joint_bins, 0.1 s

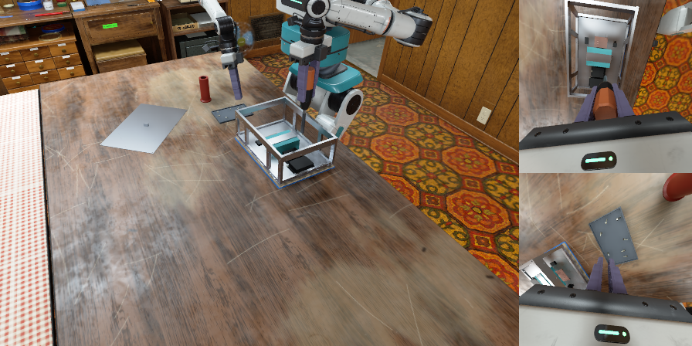R joints 90 24 -102 98 -87 61 117, 447 5 845, 2 30 -95, -70 -68 -23, 13. L joints 99 64 -83 96 -84 105 -52, 454 371 1003, 0 -1 -100, -100 -10 0, 34. Torso joints 330. Base. Camera 1174 1041 1522, -48 -59 -65, -78 63 0

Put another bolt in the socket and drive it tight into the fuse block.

128 127 125 128 126 130 161 17 122 130 126 131 125 121 128 47 128 128 128 128
